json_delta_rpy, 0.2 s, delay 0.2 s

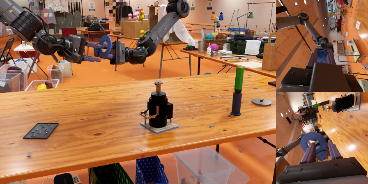R 210 -150 1083, -6 97 -24, -9 -25 -97, 42. L 157 -123 1087, 8 -97 24, 34 -20 -92, 30. Base. Camera 1160 -602 1236, -79 53 -29, 56 83 -1

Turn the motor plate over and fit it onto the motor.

{"right": {"position": {"x": 0.5, "y": -9.0, "z": 16.9}}, "left": {"position": {"x": -0.3, "y": 5.3, "z": -0.6}, "grip": 0.01}}
